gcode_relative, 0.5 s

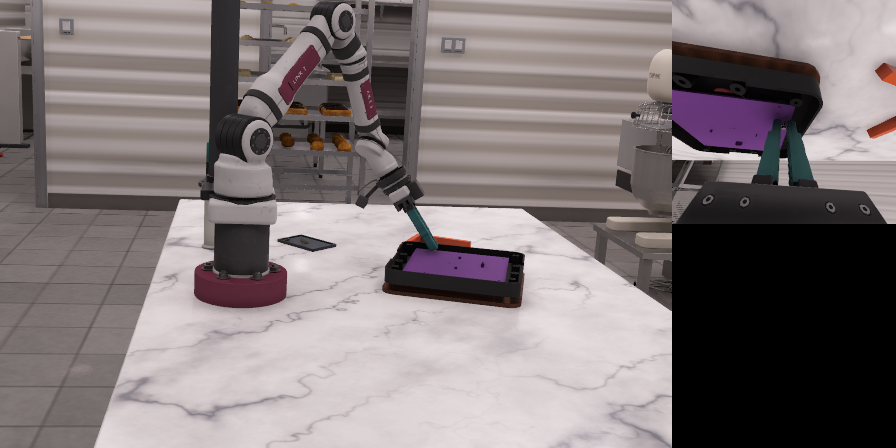R 397 196 55, 55 -15 -82, 27 96 0, 8. Camera -8 -1574 498, 11 97 -22, 99 -10 5

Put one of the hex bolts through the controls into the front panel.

G91 G1 X0.0 Y0.0 Z0.0 A0.0 B0.0 C0.0 S23.2
